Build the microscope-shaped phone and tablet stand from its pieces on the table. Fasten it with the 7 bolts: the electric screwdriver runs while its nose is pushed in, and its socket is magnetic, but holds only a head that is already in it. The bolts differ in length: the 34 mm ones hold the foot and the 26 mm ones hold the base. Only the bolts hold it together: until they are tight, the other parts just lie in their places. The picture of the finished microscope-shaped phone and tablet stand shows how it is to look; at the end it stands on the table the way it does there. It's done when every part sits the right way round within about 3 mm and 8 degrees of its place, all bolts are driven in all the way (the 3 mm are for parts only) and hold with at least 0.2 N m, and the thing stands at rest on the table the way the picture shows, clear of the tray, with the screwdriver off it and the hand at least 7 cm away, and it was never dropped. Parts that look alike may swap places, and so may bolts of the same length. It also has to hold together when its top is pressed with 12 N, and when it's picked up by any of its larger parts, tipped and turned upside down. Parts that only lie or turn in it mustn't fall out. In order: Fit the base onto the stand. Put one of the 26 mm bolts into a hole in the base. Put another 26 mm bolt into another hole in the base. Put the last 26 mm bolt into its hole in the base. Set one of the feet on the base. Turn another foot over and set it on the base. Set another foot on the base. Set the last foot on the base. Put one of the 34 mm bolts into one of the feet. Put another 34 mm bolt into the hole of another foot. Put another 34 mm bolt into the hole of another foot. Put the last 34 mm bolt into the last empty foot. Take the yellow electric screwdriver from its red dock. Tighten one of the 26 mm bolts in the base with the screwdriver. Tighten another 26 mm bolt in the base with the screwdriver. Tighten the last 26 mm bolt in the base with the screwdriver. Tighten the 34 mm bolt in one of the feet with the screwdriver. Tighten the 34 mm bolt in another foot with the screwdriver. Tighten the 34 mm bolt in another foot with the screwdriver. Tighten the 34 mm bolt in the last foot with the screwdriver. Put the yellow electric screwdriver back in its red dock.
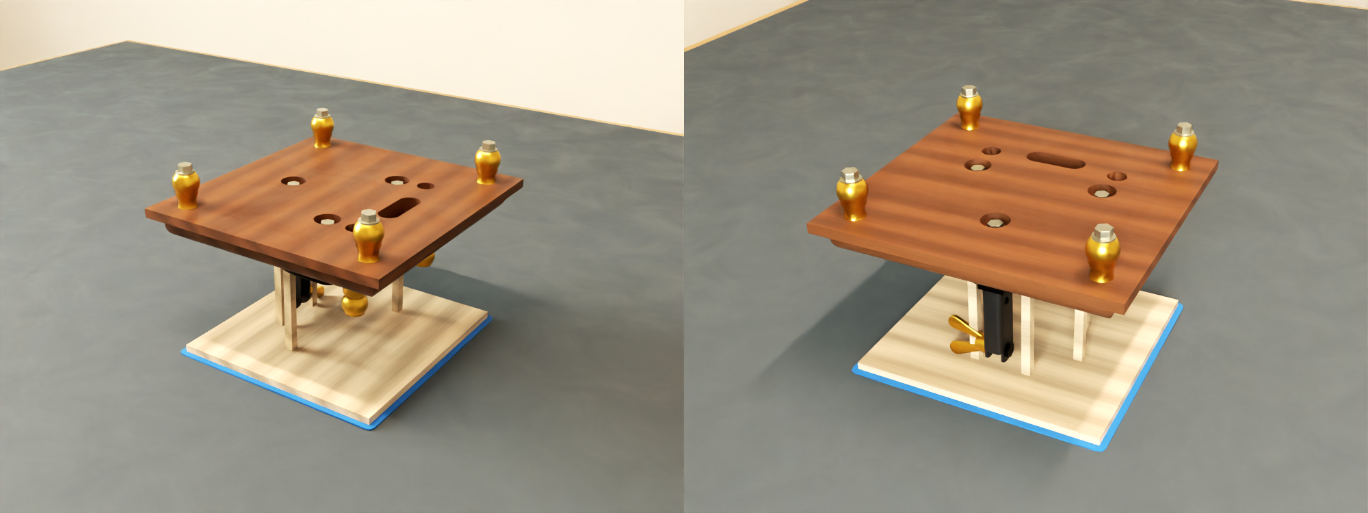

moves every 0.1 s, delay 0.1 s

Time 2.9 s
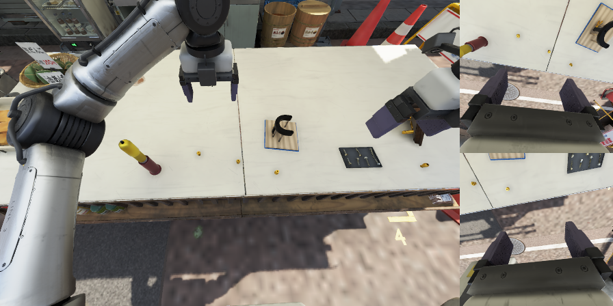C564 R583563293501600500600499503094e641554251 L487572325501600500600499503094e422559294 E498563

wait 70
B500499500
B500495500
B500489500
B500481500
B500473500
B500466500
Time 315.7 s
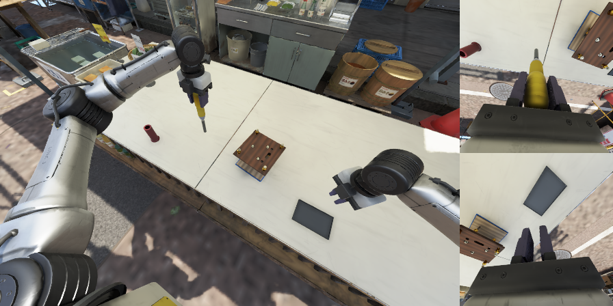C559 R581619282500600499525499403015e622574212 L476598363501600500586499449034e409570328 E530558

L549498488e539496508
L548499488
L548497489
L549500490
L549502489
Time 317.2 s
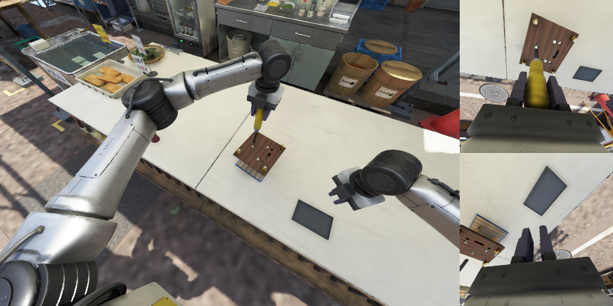C559 R581619282500600499525499403015e622574212 L526601351501600500586499449034e450569329 E530558

hold
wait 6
L500500500
L500504500
L500508500
L500512500
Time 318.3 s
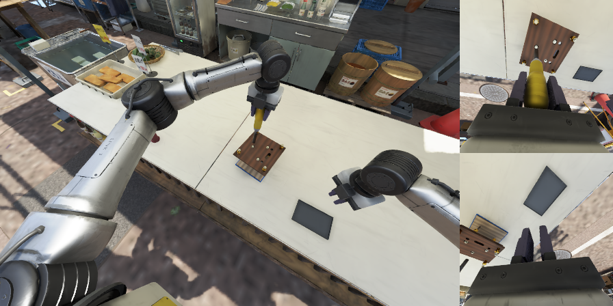C559 R581619282500600499525499403015e622574212 L526601351501600500586499449034e450569329 E530558

L500514500
L500512500
L500507500
hold
hold
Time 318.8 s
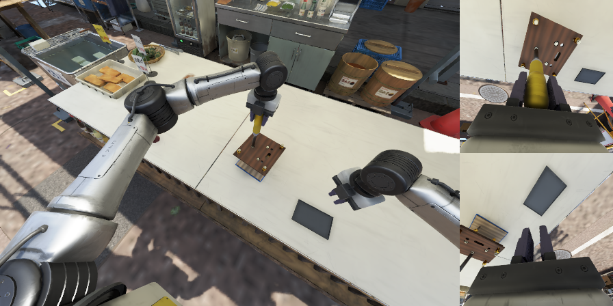C559 R581619282500600499525499403015e622574212 L525608351501600500586499449034e449572330 E530558

hold
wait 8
L500500501
L500503501
L500506500
L500506500
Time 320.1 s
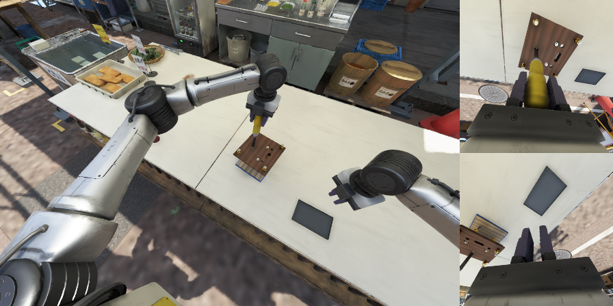C559 R581619282500600499525499403015e622574212 L525609351501600500586499449034e449573329 E530558

L500506500
L500504500
L500506500
L500506499
L500506499
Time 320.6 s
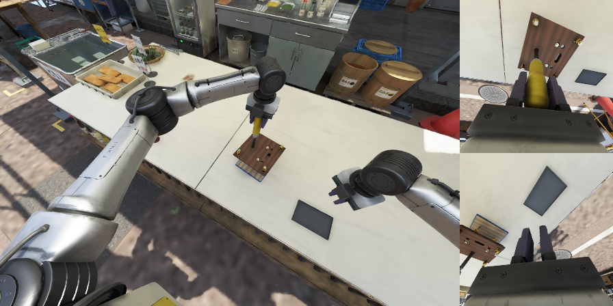C559 R581619282500600499525499403015e622574212 L525610351501600500586499449034e449574329 E530558

L499506499
L499507500
hold
hold
L500507499
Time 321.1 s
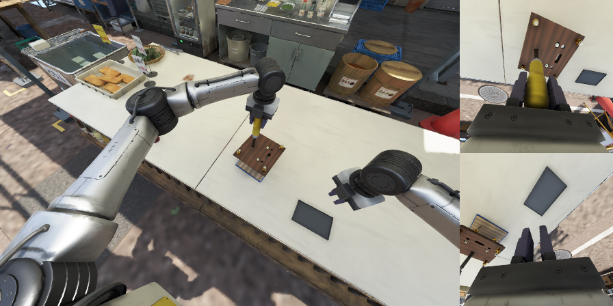C559 R581619283500600499525499403015e622574212 L525611351501600499586499449034e449574329 E530558

hold
L500508499
hold
hold
hold
